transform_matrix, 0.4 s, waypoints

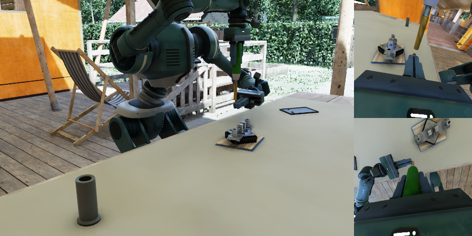R 351 47 264, 1 0 -100, 1 -100 0, 32. L 354 65 92, 3 -98 -18, -100 -3 0, 3. Base. Camera 1005 -1003 379, -65 71 -26, 74 67 -1
right matrix: 1.000 0.006 0.007 0.351 0.006 -1.000 -0.003 0.047 0.007 0.003 -1.000 0.264; gripper: 0.032
left matrix: 0.006 -0.999 0.033 0.354 -0.181 -0.033 -0.983 0.065 0.983 0.000 -0.181 0.092; gripper: 0.003
base: 0.000 0.000 0.000

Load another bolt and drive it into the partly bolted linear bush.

right matrix: 1.000 0.006 0.008 0.352 0.006 -1.000 -0.002 0.055 0.008 0.002 -1.000 0.258; gripper: 0.000
left matrix: 0.006 -0.999 0.033 0.353 -0.181 -0.033 -0.983 0.064 0.983 0.000 -0.181 0.091; gripper: 0.000
